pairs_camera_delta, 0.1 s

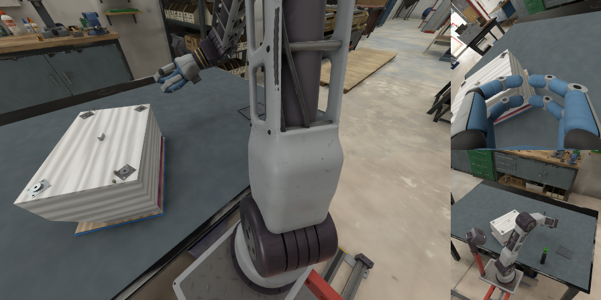R -223 -217 533, -86 49 16, 1 -30 95, 7, tips 18 -12 131, 18 12 130, -18 11 130, -18 -12 130. Base. Camera 425, 0 -70 -72

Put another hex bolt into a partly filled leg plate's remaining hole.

position x=+46 y=-5 z=+30 rotation rx=-3.0 ry=+11.3 rz=+0.9 grip=-1 thumb thumb_x=+0 thumb_y=+0 thumb_z=+0 index index_x=+0 index_y=+0 index_z=+0 middle middle_x=+0 middle_y=+0 middle_z=+0 ring ring_x=+0 ring_y=+0 ring_z=+0 | base forward=+0 left=+0 turn_left=+0.0
